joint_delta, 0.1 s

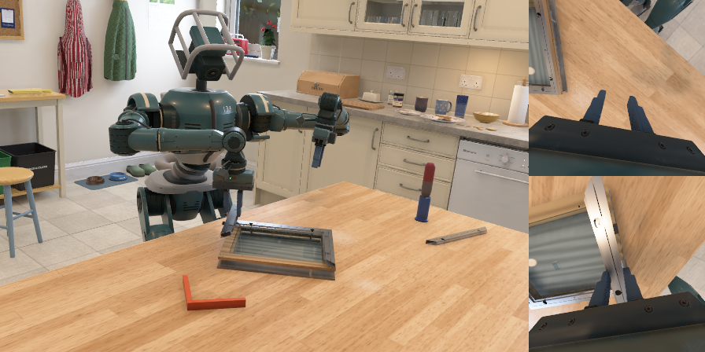R joints 91 24 -86 87 -89 92 95, 497 -75 109, 0 3 -100, -54 -84 -3, 23. L joints 78 75 -54 123 105 -103 -86, 353 297 189, 4 -16 -99, -70 70 -14, 39. Torso joints 275. Base. Camera 1729 -672 614, -84 47 -28, 47 88 7

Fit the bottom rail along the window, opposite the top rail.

R482493482498480489504477 L503509492510469448491500 B500500500
